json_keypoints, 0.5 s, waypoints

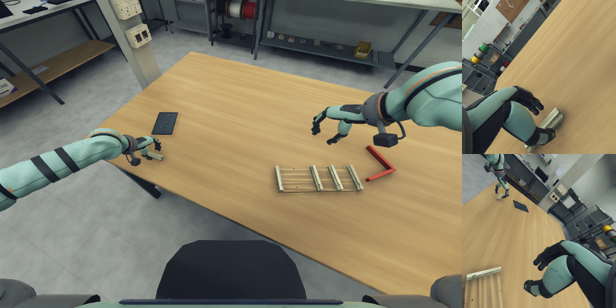R 422 -246 252, 0 0 -100, 82 58 0, 30, tips 13 18 104, 18 61 106, 4 60 106. L 509 314 39, 2 3 -100, -92 38 -1, 36, tips 13 -15 104, 18 -64 105, 3 -64 105. Base. Head 0 48. Camera 144 0 580, 56 0 -83, 0 -100 0
{"right": {"points": [422.1, -246.1, 371.9, 401.5, -260.4, 252.0, 441.9, -231.8, 251.8], "thumb": [12.7, 18.3, 104.4], "index": [17.9, 60.6, 105.7], "middle": [3.9, 60.2, 105.6]}, "left": {"points": [507.1, 311.3, 158.7, 483.0, 325.2, 38.6, 535.1, 303.5, 38.9], "thumb": [12.8, -14.8, 104.1], "index": [18.0, -63.6, 105.1], "middle": [3.3, -63.9, 105.3]}, "base": [0.0, 0.0, 0.000], "head": [0.001, 0.838]}

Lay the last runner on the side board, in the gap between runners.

{"right": {"points": [422.0, -246.1, 371.9, 401.5, -260.3, 252.0, 441.7, -231.9, 251.8], "thumb": [12.8, 18.1, 104.4], "middle": [3.9, 60.2, 105.5]}, "left": {"points": [508.0, 303.8, 133.8, 483.7, 318.6, 13.8, 535.8, 297.0, 13.9], "thumb": [12.9, -14.5, 104.1], "index": [17.9, -63.1, 105.0], "middle": [3.0, -64.1, 105.3]}, "base": [0.0, 0.1, 0.000], "head": [0.000, 0.838]}
